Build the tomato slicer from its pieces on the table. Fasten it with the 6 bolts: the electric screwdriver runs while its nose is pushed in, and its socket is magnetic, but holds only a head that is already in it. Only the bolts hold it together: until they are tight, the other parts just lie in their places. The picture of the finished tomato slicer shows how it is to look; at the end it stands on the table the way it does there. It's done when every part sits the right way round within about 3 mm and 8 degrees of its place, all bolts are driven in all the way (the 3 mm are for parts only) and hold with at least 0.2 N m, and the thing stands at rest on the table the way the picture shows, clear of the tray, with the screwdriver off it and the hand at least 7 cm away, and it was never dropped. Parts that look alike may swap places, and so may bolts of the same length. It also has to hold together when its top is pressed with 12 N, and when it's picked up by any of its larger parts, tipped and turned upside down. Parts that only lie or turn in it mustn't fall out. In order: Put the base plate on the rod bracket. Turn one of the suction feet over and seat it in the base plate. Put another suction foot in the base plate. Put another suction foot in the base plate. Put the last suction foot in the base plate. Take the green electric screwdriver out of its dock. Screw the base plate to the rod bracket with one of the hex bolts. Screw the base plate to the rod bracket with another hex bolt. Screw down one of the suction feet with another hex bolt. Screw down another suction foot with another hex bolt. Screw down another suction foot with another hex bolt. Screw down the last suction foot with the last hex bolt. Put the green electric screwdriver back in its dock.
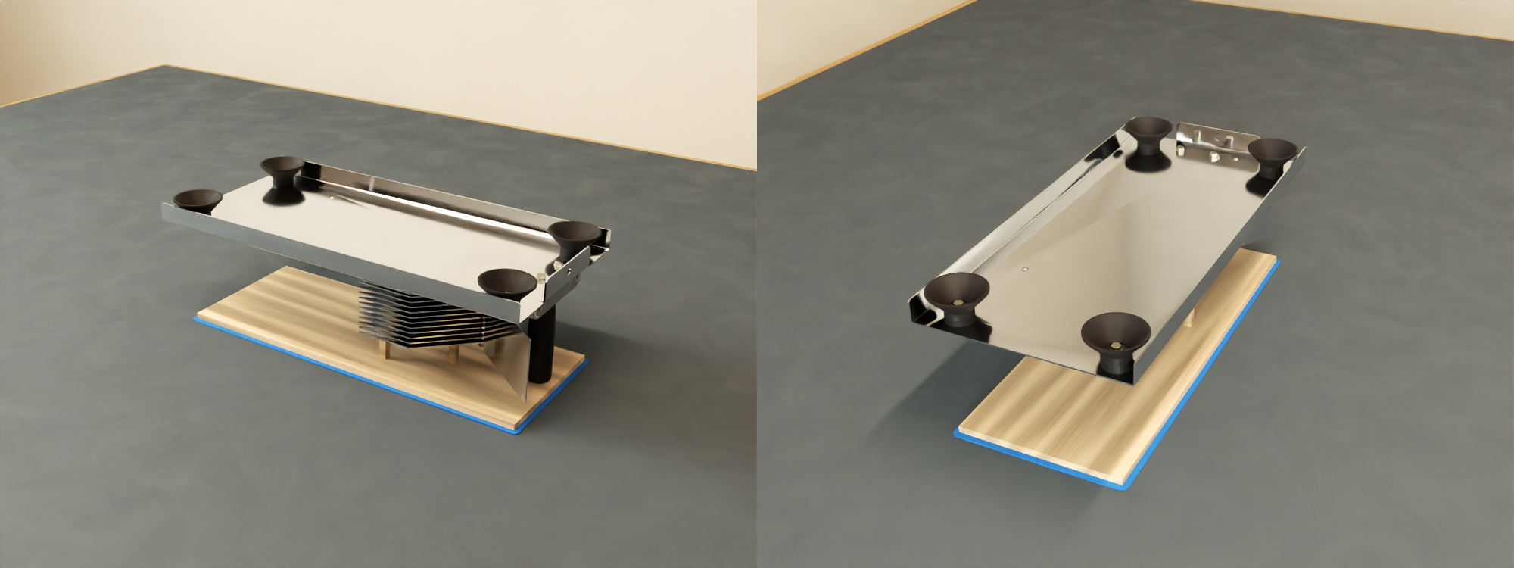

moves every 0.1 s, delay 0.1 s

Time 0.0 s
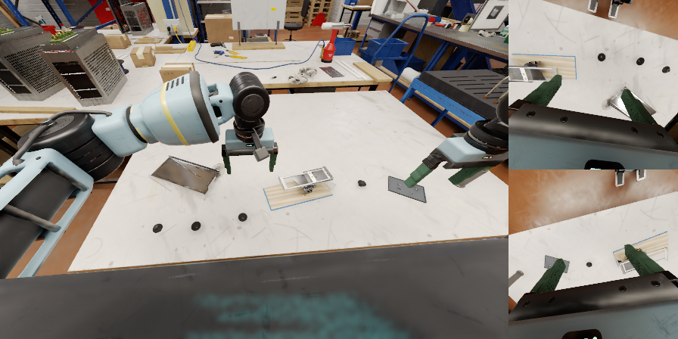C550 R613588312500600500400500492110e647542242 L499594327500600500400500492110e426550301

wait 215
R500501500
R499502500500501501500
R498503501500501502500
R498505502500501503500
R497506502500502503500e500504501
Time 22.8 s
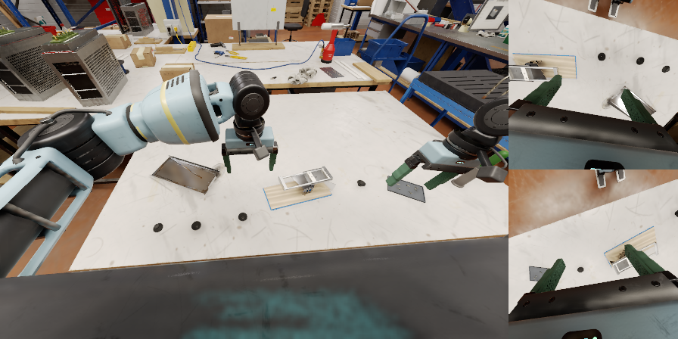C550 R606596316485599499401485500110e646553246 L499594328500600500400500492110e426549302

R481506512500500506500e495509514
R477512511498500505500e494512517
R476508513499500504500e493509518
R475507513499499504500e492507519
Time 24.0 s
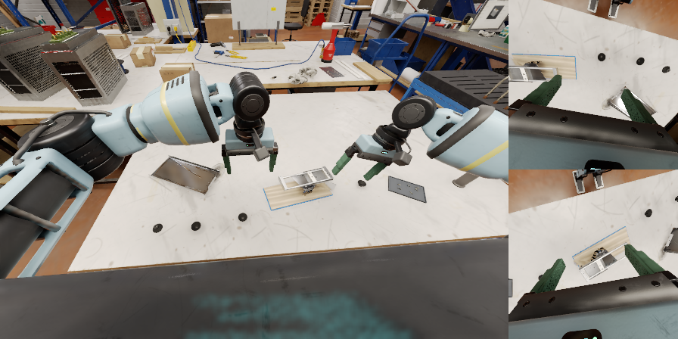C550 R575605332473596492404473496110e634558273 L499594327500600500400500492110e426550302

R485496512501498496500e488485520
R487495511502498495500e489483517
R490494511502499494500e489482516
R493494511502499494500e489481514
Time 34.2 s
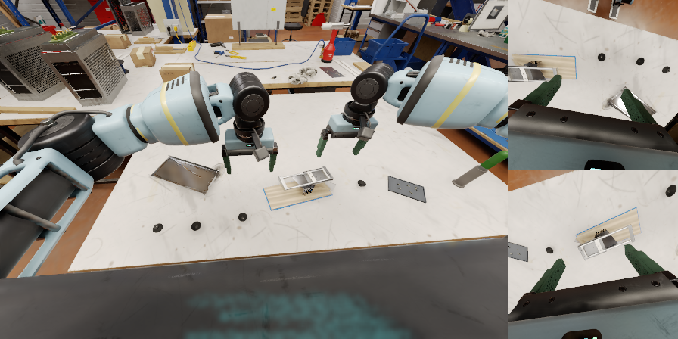C550 R567596346500600500400500492110e620535290 L499594327500600500400500492110e426550302

B503508500
B505513500
B506517500
B507521500
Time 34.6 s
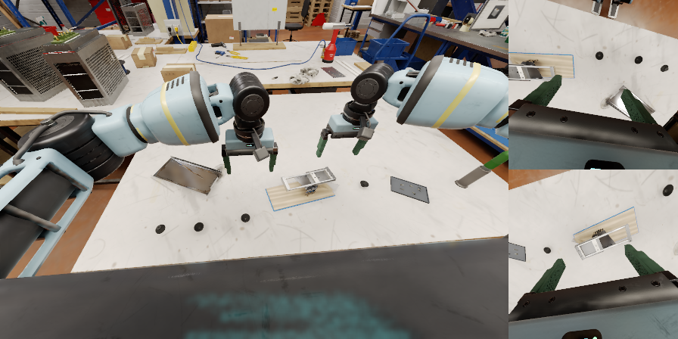C550 R567596346500600500400500492110e620535290 L498594327500600500400500492110e426550301

B509524500
B510527500
B511530500
B512533500
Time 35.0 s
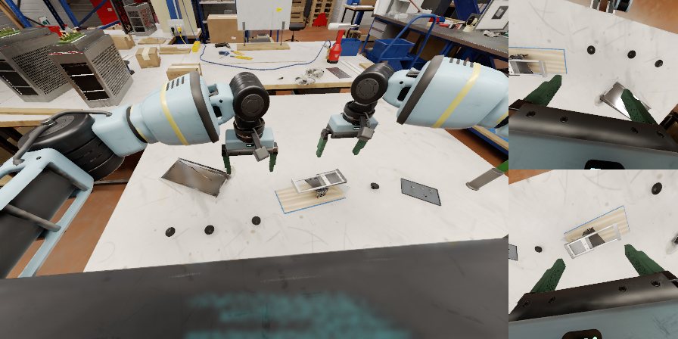C550 R567596347500600500400500492110e622535290 L498594327500600500400500492110e428550301

B512535500
B512536500
B513537500
B513537500
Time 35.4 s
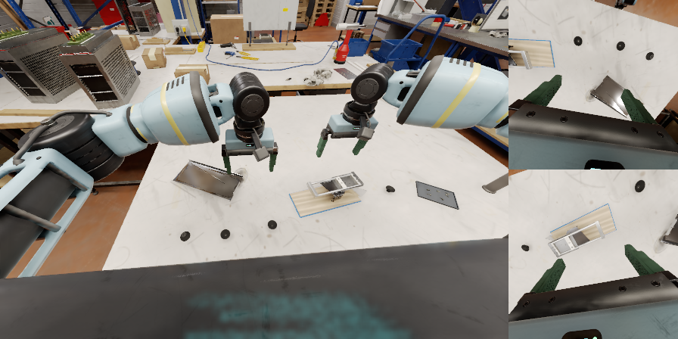C550 R567596347500600500400500492110e620535290 L499594327500600500400500492110e427550302

B513537500
B513535500
B512534500
B512532500
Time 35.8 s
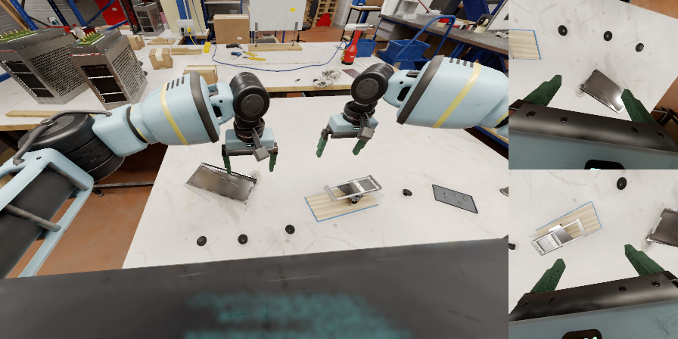C550 R568596346500600500400500492110e623535290 L499594327500600500400500492110e429550301

B511530500
B509527501
B508523501
B507519500
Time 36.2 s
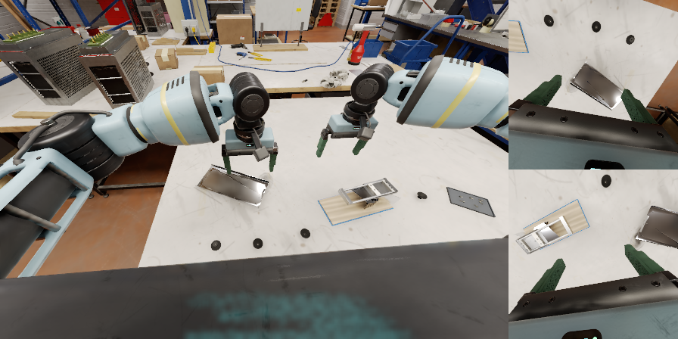C550 R568596346501600500400500492110e622535290 L499594327500600500400500492110e428550301

R501500500 B506516499
B504512500
B503507500
hold
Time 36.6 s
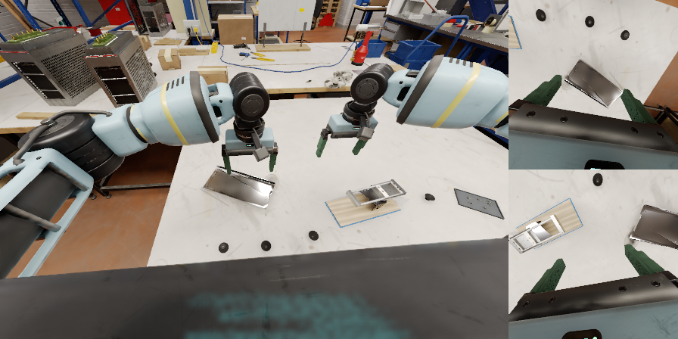C550 R567596346501600500400501492110e621535290 L499594327500600500400500492110e427550301

hold
hold
hold
hold
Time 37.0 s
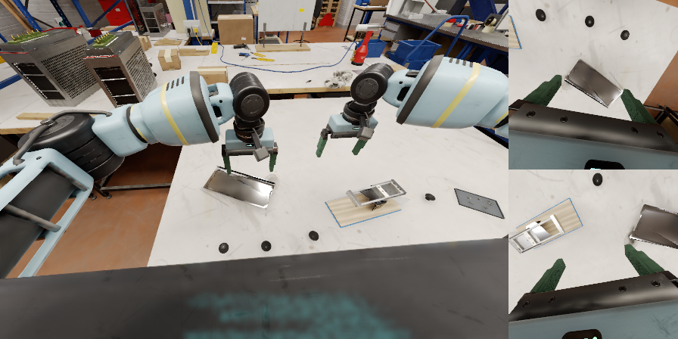C550 R567596347500600500400500492110e620535290 L498594327500600500400500492110e426550302

hold
hold
hold
hold
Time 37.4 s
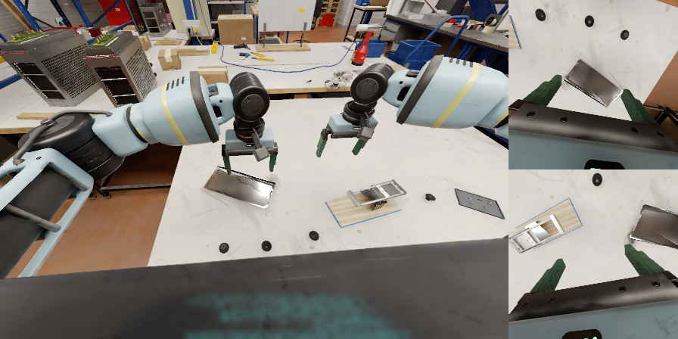C550 R567596347500600500400500492110e620535290 L499594327500600500400500492110e426550302

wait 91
R499501500500499500500 L499500500501501500500
R495505499500498500500 L497500501502503499500
R489510498500495500500 L492500504504507499500
R480516497500490500500 L485501508507513499500
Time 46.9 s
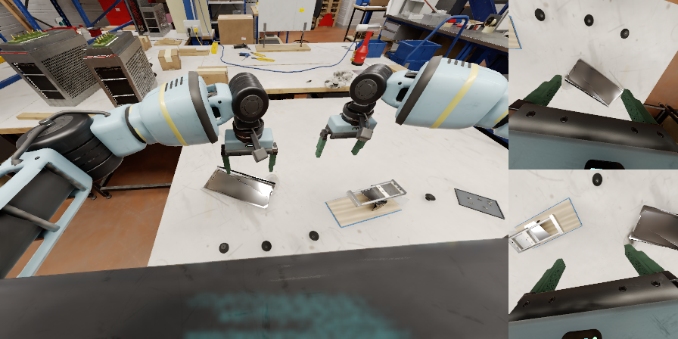C550 R566597346500600500401500490110e619536291 L498594328501600502400501496110e424550301

R472522496500486500500 L479500510509518498500
R466529495500484500500 L474500512511520498500
R462533495500482500479 L473500513514522499500
R462532495500482500500e475512518 L475503513515523500500
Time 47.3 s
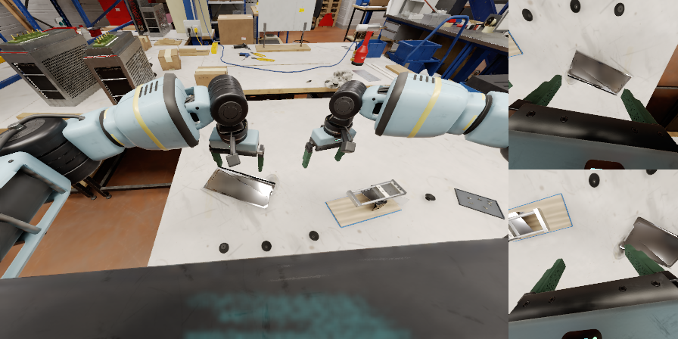C550 R555606345501600500404500471110e614539296 L489594332505599514402502520110e414550299

R463530494500482500460 L479508512515523501491
R464530493500482500460 L485516509515522502500
R465529493500482501460 L492522506515522503465e480508488
R465529493500482501460 L496527504516522505500
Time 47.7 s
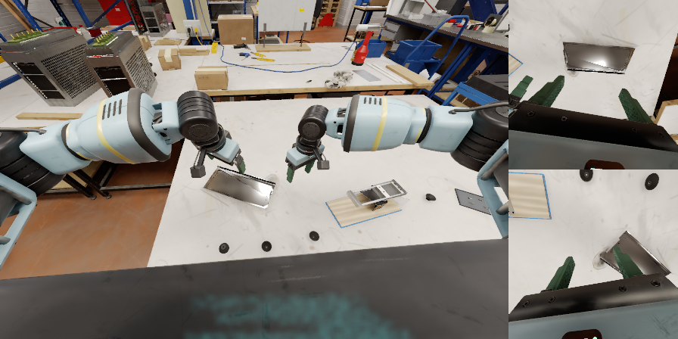C550 R538620342501600499416501446065e602545303 L480598336512593534415493552101e401552293

R465529494501482500500 L497528503516521505460
R465532493500482500500e468516510 L497531502516520506500
R466530494500482501500 L498528503517519507486
R465529494500482500500 L498528504518519508500
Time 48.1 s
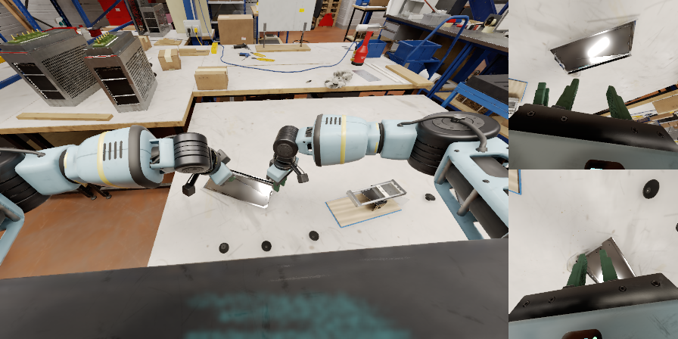C550 R522634339501600499434500425025e589553308 L479611338519584550437471572047e394558288

R466528494500483500500 L498530505518518509500
R468527495501484501500 L498531504518517510500
R474524495501487501500 L498531502519517511500
R483515496500492500500 L498529502519516511500e499518492
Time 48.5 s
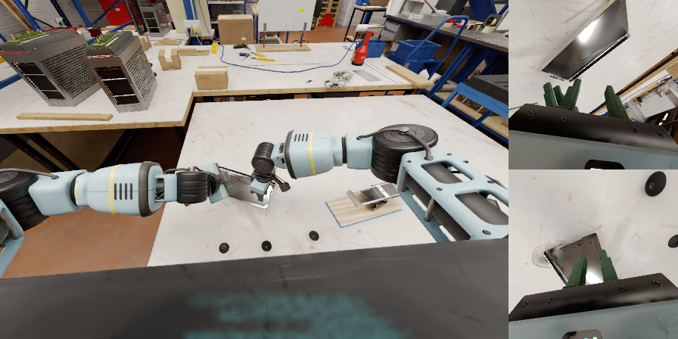C550 R507646336500600500456500410025e574562310 L478624340525571566465443574045e392567285

R490508498500496500500 L498528502519514512500
R496503499 L498527503520513513500
L498528503519513513500
L499524503517511512500
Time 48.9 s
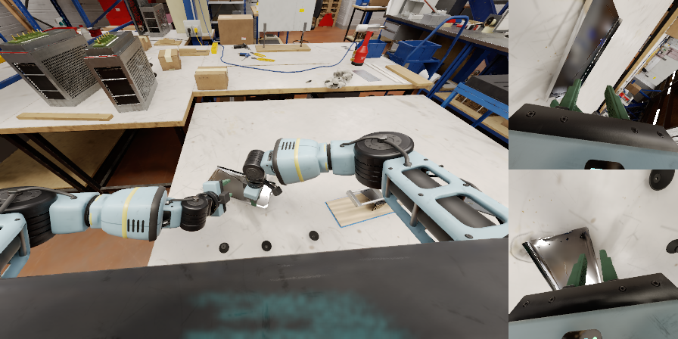C550 R502651335500600499464500407025e568565310 L477637341529555578493420559045e392576281

L500519501514508510500e507515497
L500512501510505507500
L500506501506503504500
L500503501
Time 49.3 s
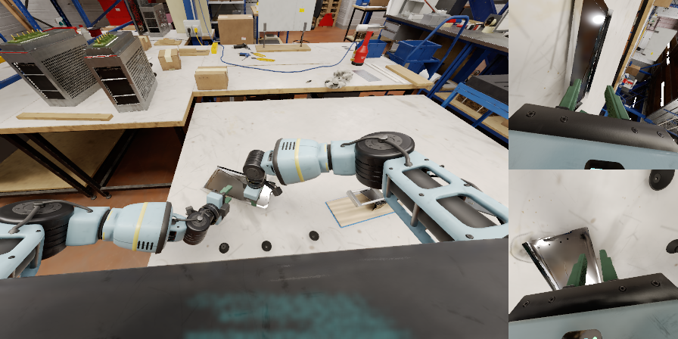C550 R502651335500600500464500407025e569565310 L477646342532543585513410540045e395582279

hold
hold
hold
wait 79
R500503500
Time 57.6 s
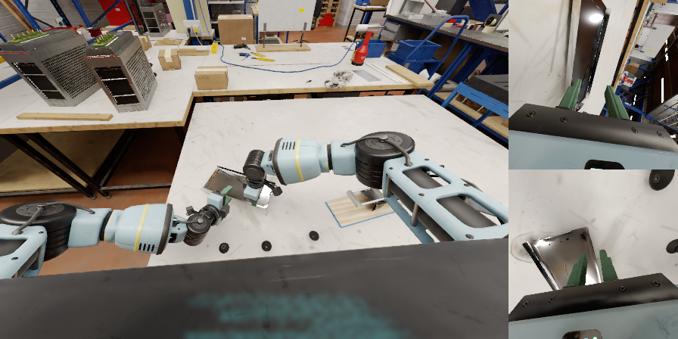C550 R502651335500600500464500407025e569565310 L477646342533541585515409538045e395583279

R500506499
R500511499
R501515500e496505499
R501517499
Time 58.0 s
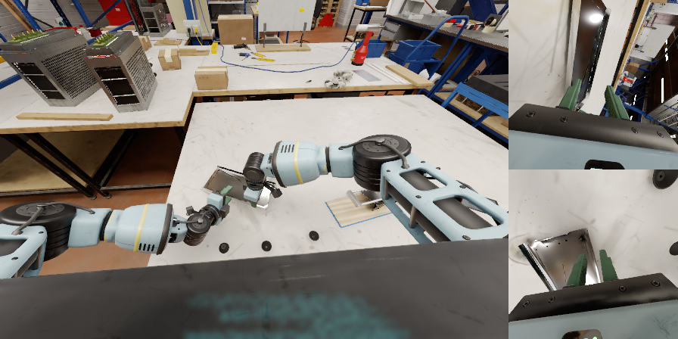C550 R502656335500600499464500407025e567567309 L477646342533541585515409538045e395583279

R501516500500501500500
R500513500
R500510500
R500506500
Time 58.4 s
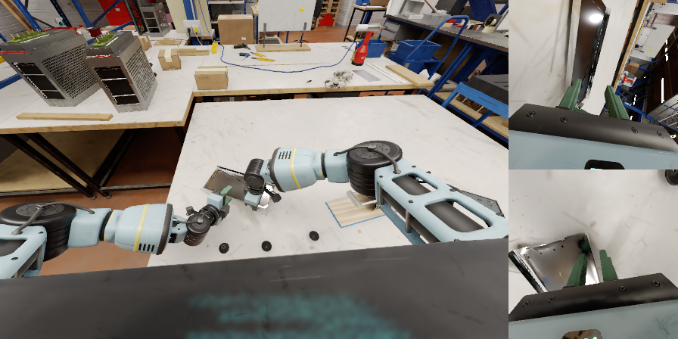C550 R502661334500600499463499407025e566570308 L477646342533541585515409538045e395583279

R501504500
hold
hold
R500500500501500500476
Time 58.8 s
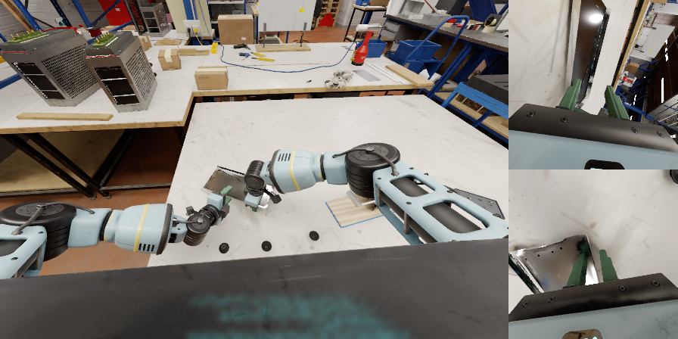C550 R503662335500600499463500407025e566571308 L477646342533541585515409538045e395583279

hold
hold
hold
hold
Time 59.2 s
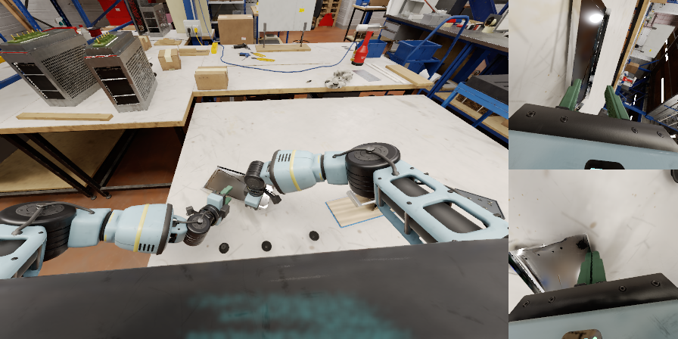C550 R503662334500600500463500407001e566571308 L477646342533541585515409538045e395583279

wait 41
R501499500499501500500
R500498500498501500500 L500500501
R500496501497501501500
R500492501494501502500 L500501502500501500500
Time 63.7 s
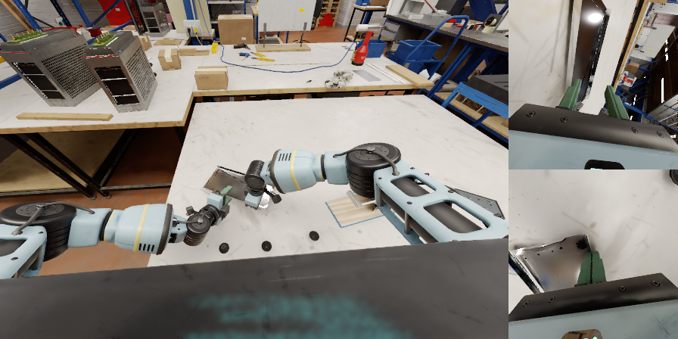C550 R503662334499600498463498407001e566571308 L476646342533541585515409538045e395583279

R500489502491501503500 L500502503
R501486503489500504500
R501485504488500505500 L500500501500501500500
R502485504488501505500
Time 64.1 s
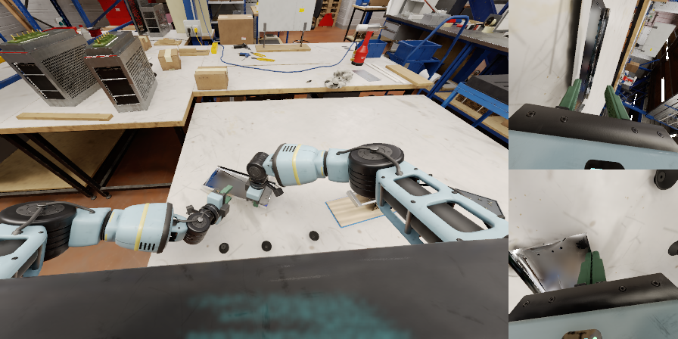C550 R503658335495599486464485408001e567571308 L476647343533541585515409538045e395583279

R502486505488501505500
R502487505489501504500
R501489504491501503500
R501493503494501502500
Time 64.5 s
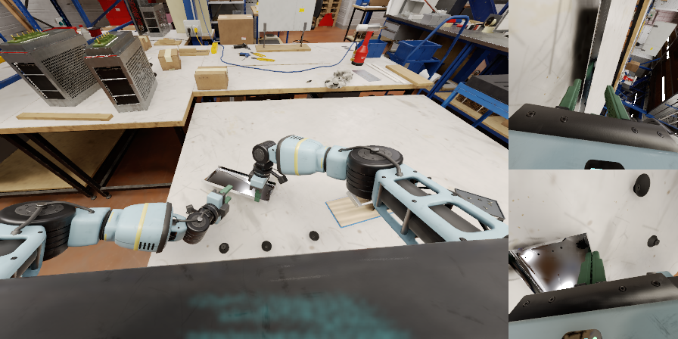C550 R504652337488594468466465413001e566572308 L476647343534541584515409538045e395583279

R500496502497501501500
R500498501 L500500500
R500499501500500500500
hold
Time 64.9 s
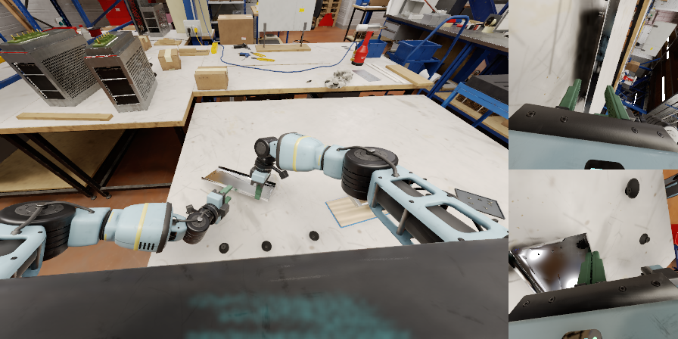C550 R504650338485591462467459415001e564573307 L476647343534541585515409538045e395583279

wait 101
L500500501
L501501503
L502503506
L504505511
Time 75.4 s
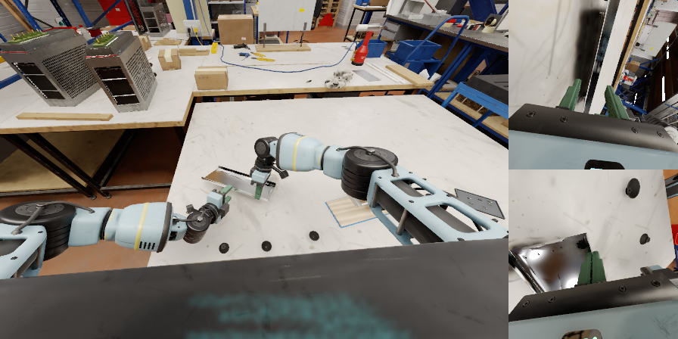C550 R504650338485591462467459415001e564573307 L476647344534541585515409538045e395583279

L505507516499501500500
L507507517
L507506516499500500500
L506506513
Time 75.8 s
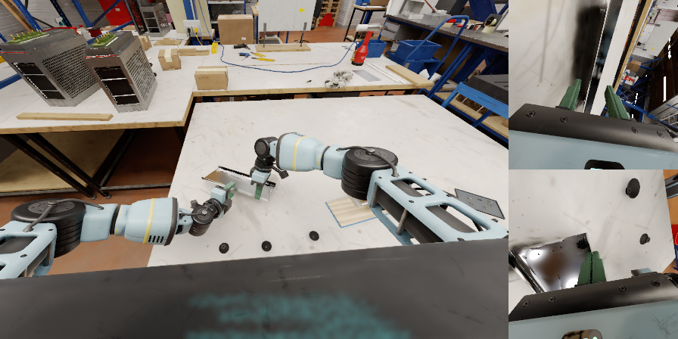C550 R504650338485591462467459415001e564573307 L479649350535542584516409539045e399584281

L504504509e509499505
L502503505
L501501503
hold
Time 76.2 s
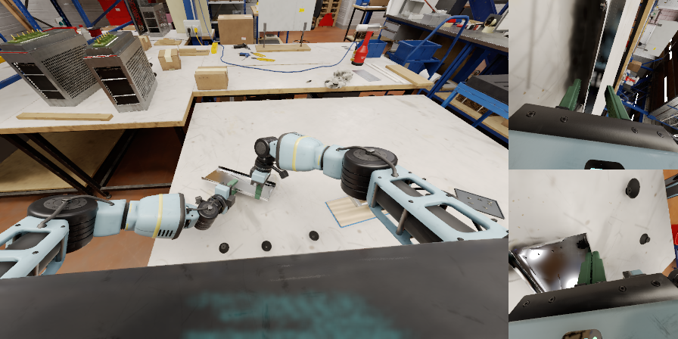C550 R504650338485591462467459415001e563573307 L481652355535542584516409539045e403584283

hold
L500500500500500500460
L500500500500500500460
L500500500500500500460
